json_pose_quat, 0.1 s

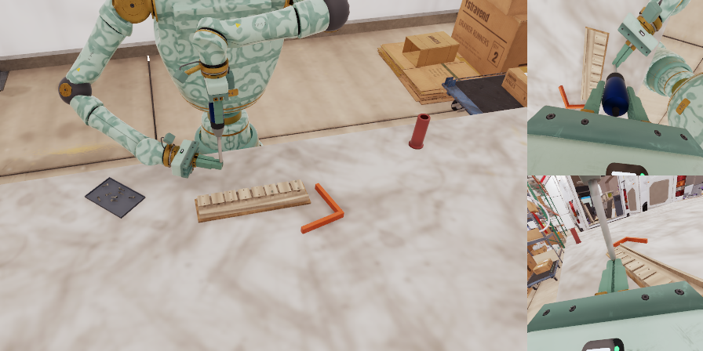R 400 -76 843, 41 91 -6, 91 -41 -1, 2. L 404 -67 1022, -1 -1 -100, -100 -1 1, 37. Base. Camera 1365 -165 1711, -71 16 -69, 22 98 0
{"right": {"position": [0.400, -0.076, 0.843], "rotation": [0.373, -0.613, -0.392, -0.576], "gripper": 0.002}, "left": {"position": [0.404, -0.067, 1.022], "rotation": [0.004, 0.710, -0.705, 0.000], "gripper": 0.037}, "base": [0.000, 0.000, 0.000]}

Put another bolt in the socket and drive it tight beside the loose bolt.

{"right": {"position": [0.400, -0.076, 0.845], "rotation": [0.375, -0.611, -0.391, -0.578], "gripper": 0.000}, "left": {"position": [0.405, -0.066, 1.017], "rotation": [0.003, 0.709, -0.705, 0.000], "gripper": 0.027}}
